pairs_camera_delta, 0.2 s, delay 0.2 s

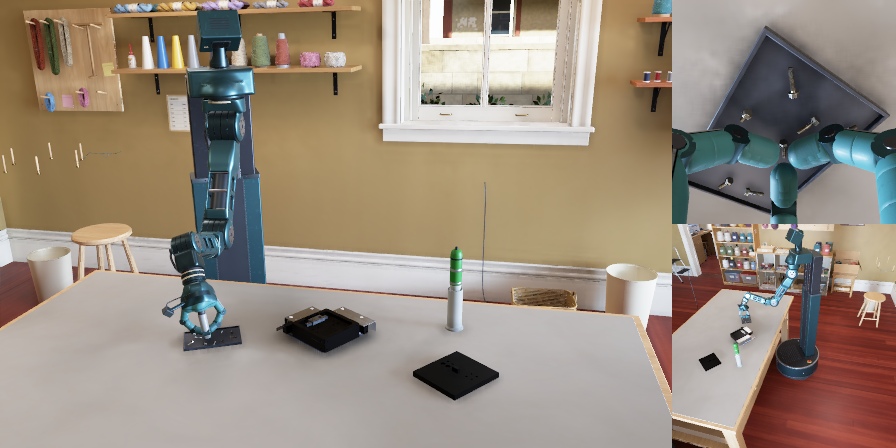R -339 292 1662, 12 91 40, -28 -35 89, 9, tips 0 -13 135, 11 6 134, -11 6 134. Base. Camera 1548, -3 -95 -30

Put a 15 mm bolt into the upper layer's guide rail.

position x=+0 y=+6 z=+2 grip=+2 thumb thumb_x=+0 thumb_y=-1 thumb_z=+2 index index_x=+1 index_y=+0 index_z=+3 middle middle_x=-1 middle_y=+0 middle_z=+3 | base forward=+0 left=+0 turn_left=+0.0
